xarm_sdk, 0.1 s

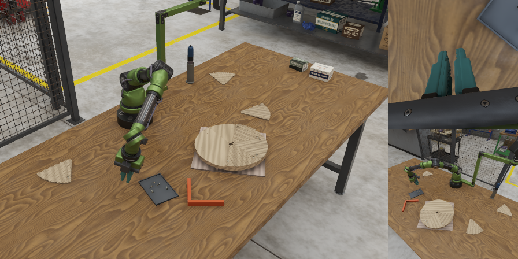R 331 -343 57, -27 -2 -96, 86 44 -25, 11. Camera 1272 -1065 1079, -53 63 -57, 76 65 2
arm.set_servo_cartesian([330.6, -342.7, 56.6, -165.5, -5.7, 115.6])
arm.set_gripper_position(103)

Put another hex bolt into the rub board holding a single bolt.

arm.set_servo_cartesian([351.2, -327.8, 53.8, -170.0, -5.7, 108.1])
